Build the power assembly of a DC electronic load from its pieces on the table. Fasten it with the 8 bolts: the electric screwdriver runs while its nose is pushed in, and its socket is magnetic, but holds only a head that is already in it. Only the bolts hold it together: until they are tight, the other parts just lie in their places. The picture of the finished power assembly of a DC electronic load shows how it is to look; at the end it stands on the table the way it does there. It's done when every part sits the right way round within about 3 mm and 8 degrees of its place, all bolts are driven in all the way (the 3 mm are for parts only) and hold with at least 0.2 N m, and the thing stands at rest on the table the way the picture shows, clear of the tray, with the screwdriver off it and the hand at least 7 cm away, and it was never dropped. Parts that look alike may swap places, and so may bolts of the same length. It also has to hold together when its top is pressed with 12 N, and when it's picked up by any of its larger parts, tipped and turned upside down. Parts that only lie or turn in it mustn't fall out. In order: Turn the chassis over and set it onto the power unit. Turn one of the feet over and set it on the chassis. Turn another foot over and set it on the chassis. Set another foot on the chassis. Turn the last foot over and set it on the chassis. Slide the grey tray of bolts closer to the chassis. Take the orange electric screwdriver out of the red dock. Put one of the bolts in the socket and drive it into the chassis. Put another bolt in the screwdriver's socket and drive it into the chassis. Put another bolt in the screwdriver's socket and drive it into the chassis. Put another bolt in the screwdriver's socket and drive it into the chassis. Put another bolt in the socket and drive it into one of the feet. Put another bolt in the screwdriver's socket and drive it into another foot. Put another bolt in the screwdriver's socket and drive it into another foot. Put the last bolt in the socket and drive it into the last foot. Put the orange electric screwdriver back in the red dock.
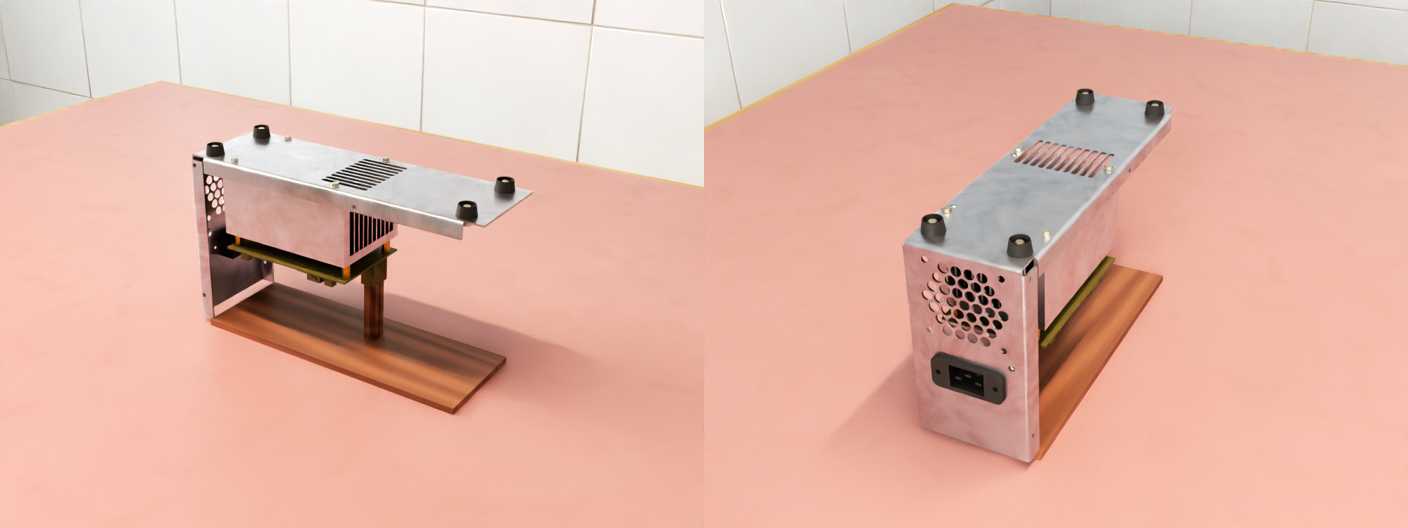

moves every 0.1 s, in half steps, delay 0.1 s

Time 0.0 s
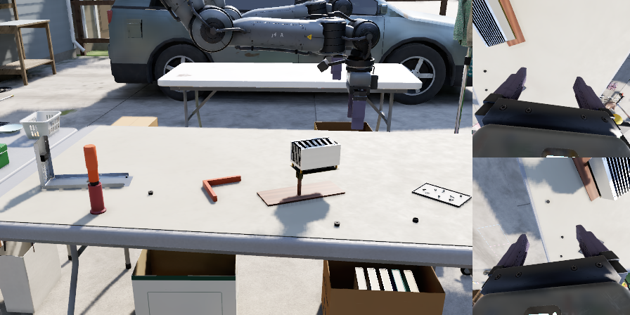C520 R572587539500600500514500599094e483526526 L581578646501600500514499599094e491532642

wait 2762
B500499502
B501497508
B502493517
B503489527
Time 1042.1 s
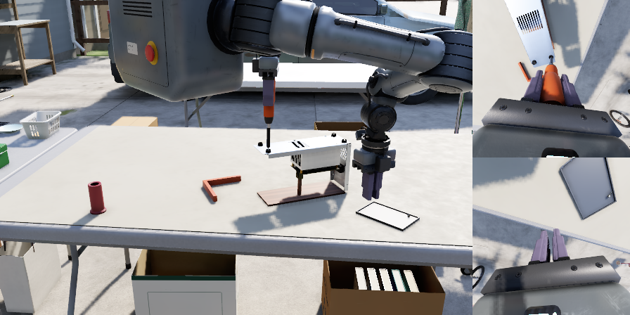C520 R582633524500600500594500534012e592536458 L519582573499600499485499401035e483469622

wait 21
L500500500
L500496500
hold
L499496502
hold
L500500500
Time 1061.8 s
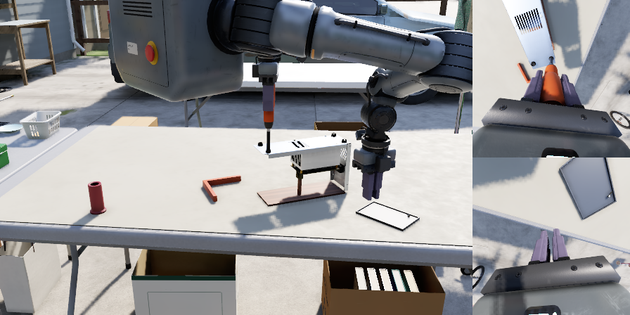C520 R582633524500600500594500534012e592536458 L519586572499600499485499401035e486472622

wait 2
R500500500500502500500
R501502502500508500500 L498504499
R505502503500518500500 L498498499
R509504504500534500500 L500492500
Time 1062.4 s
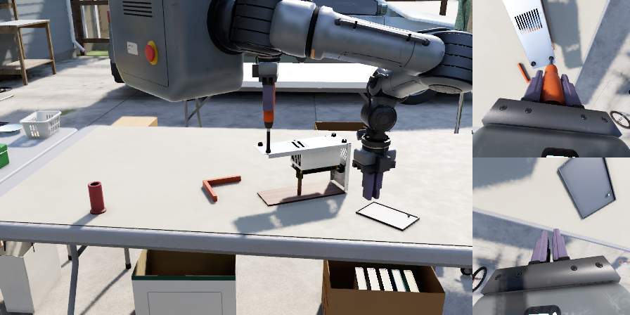C520 R582633525500600500596500530012e592536458 L519585572499600500485499401035e485472622

R513506507500546500500 L500488500e491488494
R516506510500556500500 L500476500
R518506511500564500500 L500466500
R517508513500568500500 L502468501
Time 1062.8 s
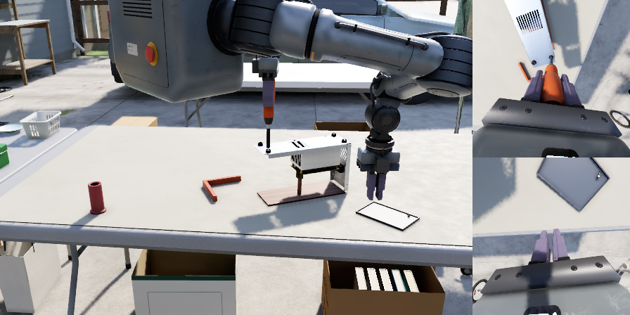C520 R586635527500600500599500485012e591539459 L519580572499600500485499401035e482468622

R519510513500568500500 L502470499
R519510513500566500500 L502476501
R519510513500568500500 L500482500
R520510511500568500500 L500490500
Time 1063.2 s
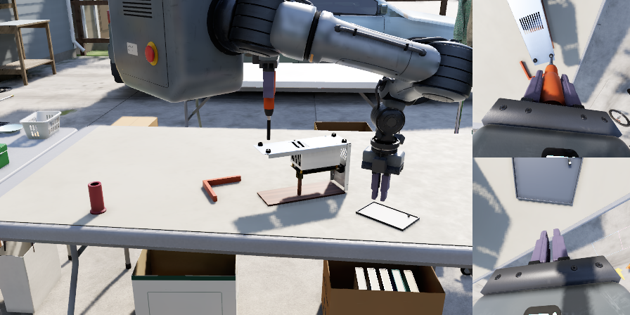C520 R590637530500600500582500443012e591541461 L520576572499600500485499401035e480466622

R520508511500566500500
R520508511501566498500
R520508511501568498500
R520506511500568500500e500506515
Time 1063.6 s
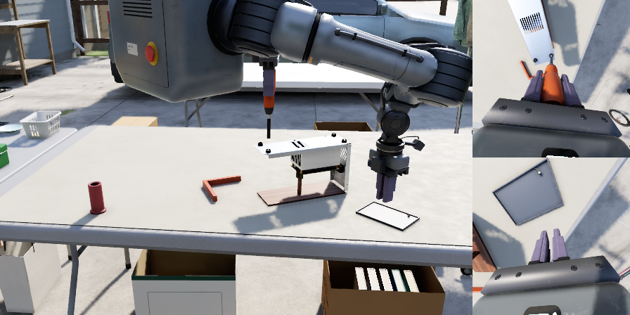C520 R595639533500600500537500407012e590545464 L519575572499600500485499401035e479466622

R520506511500568500500
R519508513500568500500
R520510511500566500500e501496519
R520508511500566500500
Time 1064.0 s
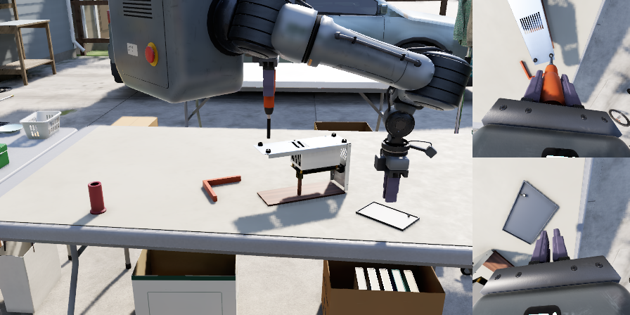C520 R599640535499600500491500400012e590546466 L519575572499600500485499401035e479466622

R523506514500568500500
R520510511500568500500
R519510513500566500500
R522508512500566500500
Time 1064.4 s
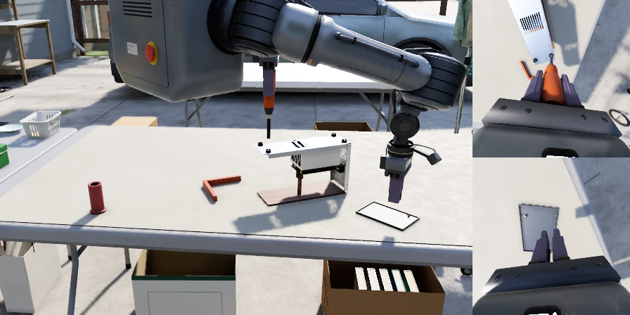C520 R603642537499600500443500418012e590547470 L519575572499600500485499401035e479466622

R521506514500568500500
R518508511500568500500
R518510511498568499500
R518510511498566499500e497508518
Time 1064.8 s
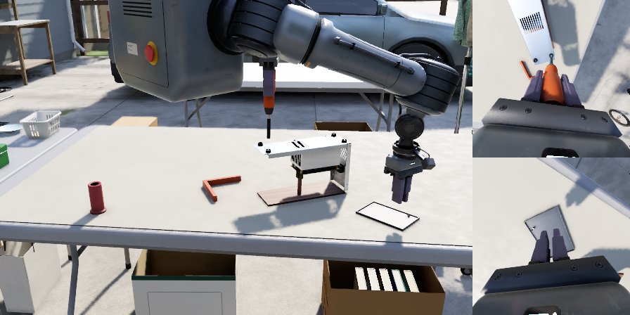C520 R608644540499600500409499458012e589550474 L519575572499600500485499401035e479466622

R518508511501566498500
R520506511501568498500
R520508511500568500500
R519510513500566500500
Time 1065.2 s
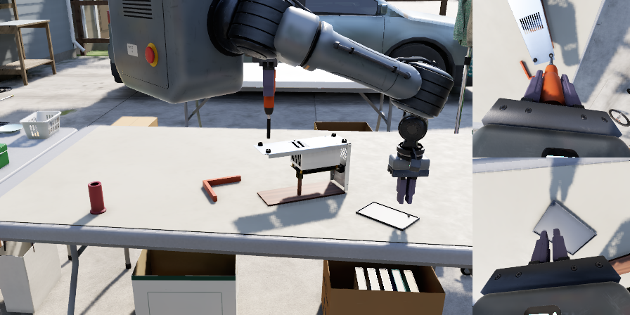C520 R613646542500600500401500515012e587553479 L519575572499600500485499401035e479466622

R518512511500562500500
R516520508500552500500
R513528507500540500500
R509532506501526498500
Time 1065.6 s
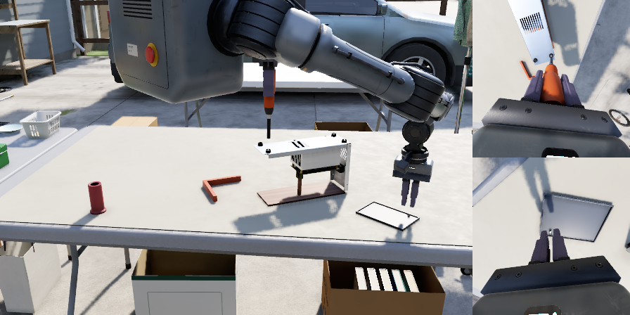C520 R616650544499600500413499550012e586556483 L520575572499600500485499401035e479466622

R506532502501514498500
R502526501
R502518501
R502508501
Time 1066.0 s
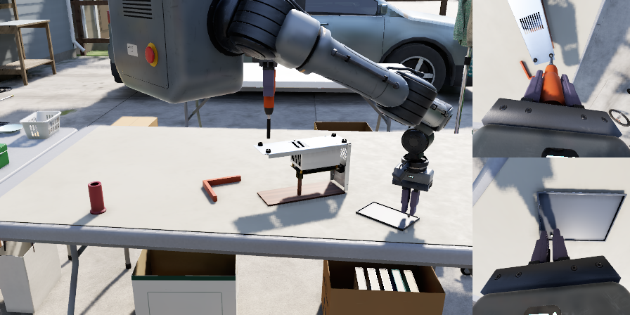C520 R617656545500600500419500558012e584559486 L519575572499600500485499401035e479466622

hold
hold
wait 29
R500504500
R499508502
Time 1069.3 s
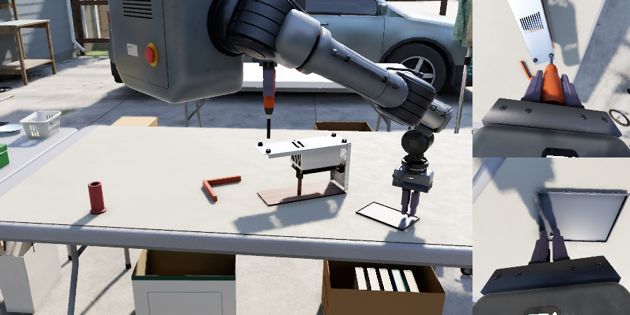C520 R617656545500600500418500558012e584559486 L519575572499600500485499401035e479466622

R498512501
R500514500
R500512500
R498508501
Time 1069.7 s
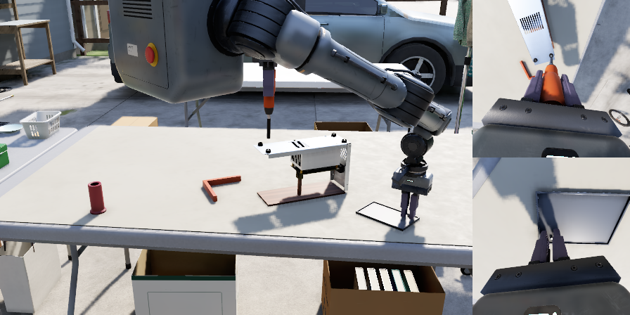C520 R617659545500600500418500558012e583560488 L519575572499600500485499401035e479466622

R500504500
hold
hold
R500502500500500500494
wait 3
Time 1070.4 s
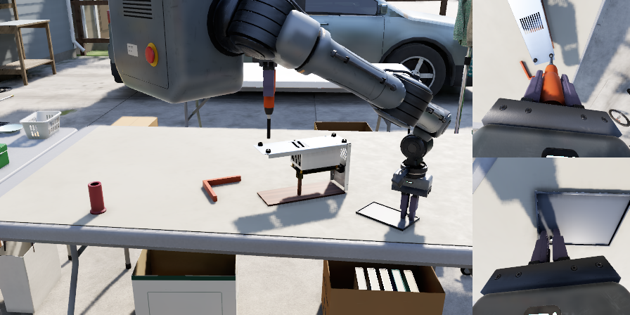C520 R617660545500600500418500558012e582560488 L520575572499600500485499401035e479466622

hold
R501502498
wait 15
R499502498
R495500495
R487498488
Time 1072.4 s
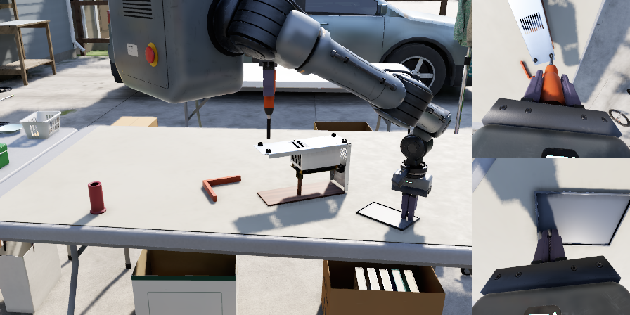C520 R617660545500600501418500558006e583560488 L520575572499600500485499401035e479466622

R477498484
R476500481
R481502487
R489502493500500500506
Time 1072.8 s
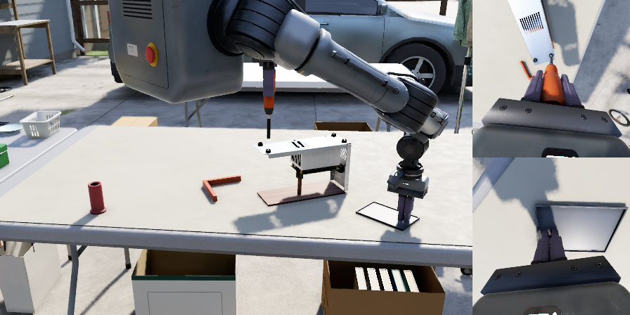C520 R612660542500600500418500558006e583561481 L519575572499600499485499401035e479466622

hold
R498500499
hold
hold
